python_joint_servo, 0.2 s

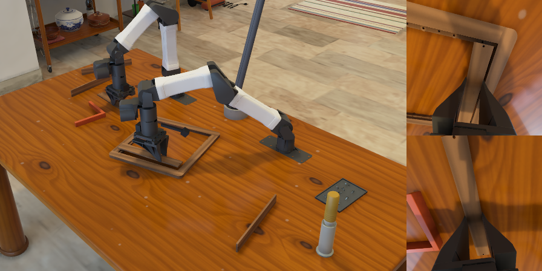R joints -18 1 130 50 90 -106, 295 -421 12, 0 0 -100, -100 3 0, 31. L joints 36 54 47 79 90 -35, 437 54 31, 0 0 -100, 95 33 0, 31. Camera 1321 1198 1026, -58 -61 -54, -72 69 -2
right.servo_j([-0.317, 0.009, 2.265, 0.866, 1.569, -1.853])
right.gripper.move(0.031)
left.servo_j([0.633, 0.936, 0.820, 1.381, 1.571, -0.606])
left.gripper.move(0.031)

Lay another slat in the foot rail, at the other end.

right.gripper.move(0.021)
left.servo_j([0.631, 0.911, 0.889, 1.329, 1.566, -0.606])
left.gripper.move(0.021)
